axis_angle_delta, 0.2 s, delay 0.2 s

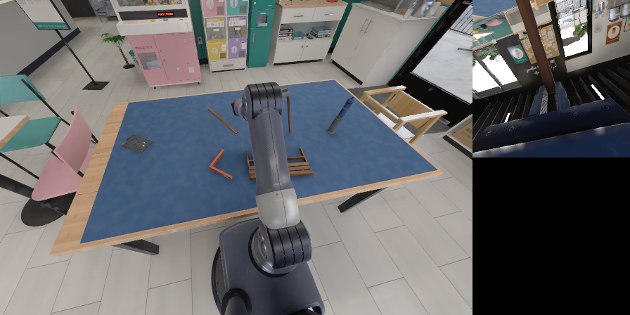R 632 -225 284, 0 -98 22, 100 1 0, 19. Base. Camera 14 138 687, 59 -12 -80, -20 -98 0

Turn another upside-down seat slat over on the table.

position: 0.0 4.8 -2.5; rotation: 1.00 0.01 0.00 16.0; gripper: 1.5
base: 0.0 0.0 0.0
